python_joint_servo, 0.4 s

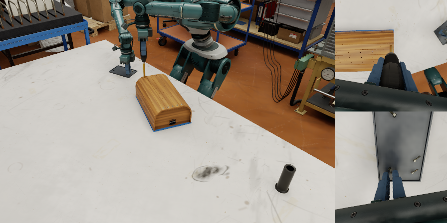R joints 83 42 -111 106 -103 67 125, 411 -174 785, 0 1 -100, -84 -54 0, 8. L joints 108 23 -100 90 -74 87 29, 472 65 1020, 0 0 -100, -59 -81 0, 31. Torso joints 379. Base. Camera 1225 1058 1586, -54 -59 -60, -74 67 1
right.servo_j([1.441, 0.732, -1.937, 1.847, -1.799, 1.165, 2.179])
right.gripper.move(0.008)
left.servo_j([1.879, 0.397, -1.752, 1.574, -1.283, 1.512, 0.512])
left.gripper.move(0.031)
torso.move(0.379)
base.move(0.000, 0.000, 0.000)

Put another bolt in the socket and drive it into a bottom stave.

right.servo_j([1.441, 0.732, -1.937, 1.846, -1.798, 1.164, 2.178])
right.gripper.move(0.018)
left.servo_j([1.879, 0.401, -1.750, 1.578, -1.284, 1.509, 0.506])
left.gripper.move(0.000)
